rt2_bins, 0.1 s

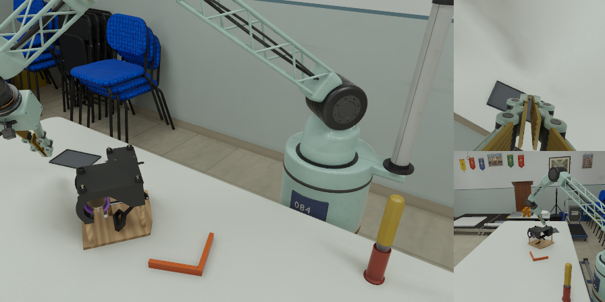R 550 -720 873, -44 -25 -86, 57 -82 -5, 6. Base. Camera 1098 312 1461, -73 -47 -49, -55 83 2

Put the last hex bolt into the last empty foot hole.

0 139 139 139 140 112 132 254 128 128 128
